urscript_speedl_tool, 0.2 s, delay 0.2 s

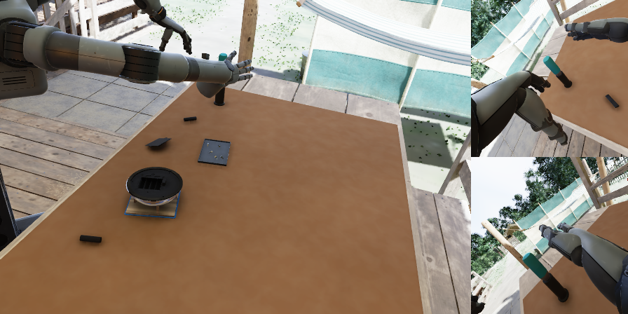R 6 518 1397, -29 24 93, 94 -10 32, 47, tips 71 87 86, 34 146 92, 6 155 99, -22 147 93. L -184 488 1443, 0 100 0, -86 0 -52, 96, tips 17 13 122, 29 -106 123, 6 -107 125, -18 -107 121. Base. Camera 1478, 6 55 83, 99 -10 0

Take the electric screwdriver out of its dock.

speedl(in_tool([-0.005, 0.034, 0.047, 0.04, 0.34, 0.17]), a=5) # right
rq_move(131) # right
set_thumb([0.000, 0.000, 0.000]) # right
set_index([0.000, 0.000, 0.000]) # right
set_middle([0.000, 0.000, 0.000]) # right
set_ring([0.000, 0.000, 0.000]) # right
speedl(in_tool([0.000, 0.000, 0.000, 0.00, 0.00, 0.00]), a=5) # left
rq_move(0) # left
set_thumb([0.000, 0.000, 0.000]) # left
set_index([0.000, 0.000, 0.000]) # left
set_middle([0.000, 0.000, 0.000]) # left
set_ring([0.000, 0.000, 0.000]) # left
set_base([0.000, 0.000, 0.00])
